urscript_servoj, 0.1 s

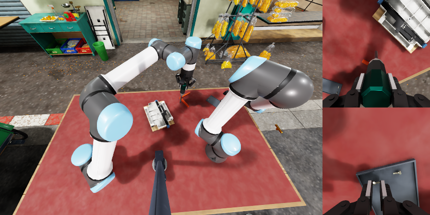R joints -47 11 131 146 82 -69, 483 -622 40, 15 5 -99, -38 92 -1, 11. L joints 47 32 52 83 90 18, 441 -196 318, -2 0 -100, 50 87 -1, 33. Camera -89 -5 852, 56 -4 -83, -6 -100 0
servoj([-0.8124, 0.1912, 2.2913, 2.5463, 1.4333, -1.1991]) # right
rq_move(221) # right
servoj([0.8279, 0.5625, 0.9118, 1.4524, 1.5644, 0.3065]) # left
rq_move(156) # left

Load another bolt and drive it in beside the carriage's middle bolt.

servoj([-0.8034, 0.1856, 2.3089, 2.5879, 1.4460, -1.0444]) # right
rq_move(227) # right
servoj([0.8284, 0.5614, 0.9111, 1.4526, 1.5660, 0.3071]) # left
rq_move(254) # left
